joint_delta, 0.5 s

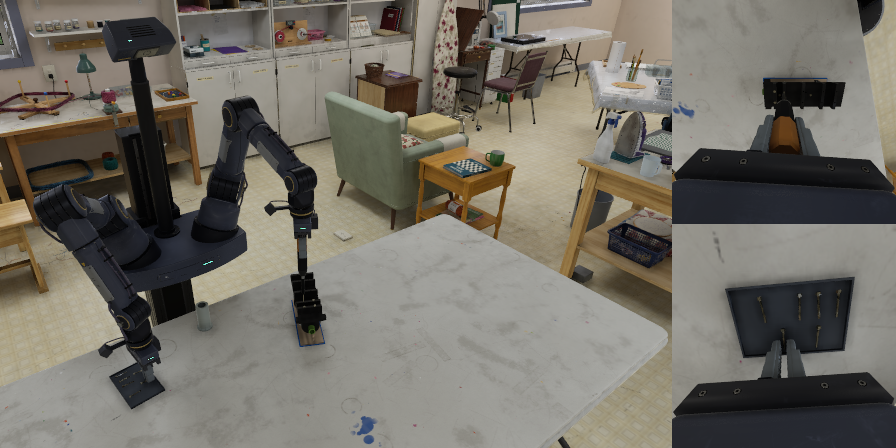R joints 12 51 2 105 -49 28 -64, 443 -247 20, 0 1 -100, -99 -12 0, 7. L joints -31 35 -40 81 2 70 56, 521 220 302, -1 0 -100, -86 50 1, 28. Torso joints 548. Base. Camera 1550 -423 1081, -70 52 -50, 59 81 1

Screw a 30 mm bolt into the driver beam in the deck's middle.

R498509494498496491505501 L501503501503501495501472
